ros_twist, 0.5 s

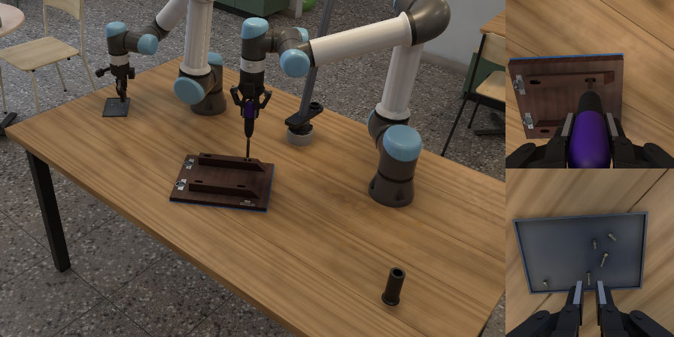R 296 -666 811, 0 -1 -100, -74 -67 0, 13. L 292 -10 1000, 2 -1 -100, -50 87 -2, 31. Camera 1465 943 1866, -63 -50 -59, -64 77 4

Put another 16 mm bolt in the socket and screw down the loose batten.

right_twist: {linear: {x: 0.000, y: 0.000, z: 0.000}, angular: {x: 0.00, y: 0.00, z: 0.00}}
right_gripper: {position: 0.013}
left_twist: {linear: {x: 0.000, y: 0.000, z: -0.021}, angular: {x: 0.00, y: 0.00, z: 0.00}}
left_gripper: {position: 0.021}
